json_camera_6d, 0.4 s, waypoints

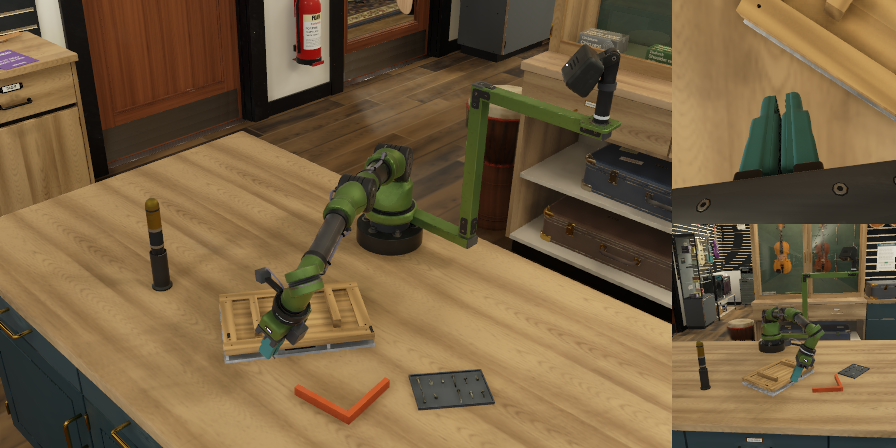R -130 243 1549, -34 66 67, 60 -40 69, 6. Camera 1051, 0 -87 -50
{"arm": {"position": [-0.130, 0.243, 1.549], "rotation": [-0.720, -0.643, 0.259, 0.603, -0.396, 0.693], "gripper": 0.006}}

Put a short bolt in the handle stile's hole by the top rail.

{"arm": {"position": [-0.192, 0.232, 1.552], "rotation": [-0.673, -0.739, -0.010, 0.472, -0.441, 0.763], "gripper": 0.000}}
